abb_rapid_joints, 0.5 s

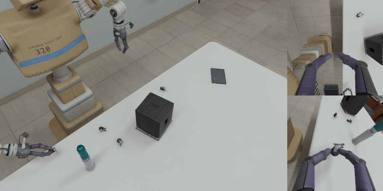R joints 74 58 -113 72 -6 40 117, 476 -313 66, 33 75 -57, 90 -8 43, 19, tips 0 -18 145, 0 17 146. L joints 143 35 -122 114 -76 38 -19, 348 279 313, -1 0 -100, 100 -1 -1, 16, tips 0 17 146, 0 -16 147. Torso joints 485. Base. Camera 1156 -265 1038, -49 43 -76, 67 74 -2
T_ROB_R: MoveAbsJ [73.9,58.2,-113.3,72.0,-6.1,40.4,116.9], vmax, fine, tool0;
T_ROB_R: g_MoveTo 18.5;
T_ROB_R: Set_thumb [0.0,-18.1,145.5];
T_ROB_R: Set_index [0.0,17.0,146.0];
T_ROB_L: MoveAbsJ [143.4,35.5,-121.8,113.5,-75.6,38.0,-19.4], vmax, fine, tool0;
T_ROB_L: g_MoveTo 16.2;
T_ROB_L: Set_thumb [0.0,16.7,146.1];
T_ROB_L: Set_index [0.0,-16.1,146.9];
Set_torso [485.4];
Set_base [0.0,0.0,0.0];

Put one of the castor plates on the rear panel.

T_ROB_R: MoveAbsJ [90.8,59.2,-122.8,82.4,-23.0,38.5,72.4], vmax, fine, tool0;
T_ROB_R: g_MoveTo 3.9;
T_ROB_R: Set_thumb [0.0,-3.1,139.1];
T_ROB_R: Set_index [0.0,-5.3,136.7];
T_ROB_L: MoveAbsJ [142.3,35.8,-122.0,114.2,-74.8,36.7,-18.7], vmax, fine, tool0;
T_ROB_L: g_MoveTo 16.4;
T_ROB_L: Set_thumb [0.0,15.9,146.2];
T_ROB_L: Set_index [0.0,-16.0,146.9];
Set_torso [492.9];
Set_base [-0.1,-0.1,0.0];
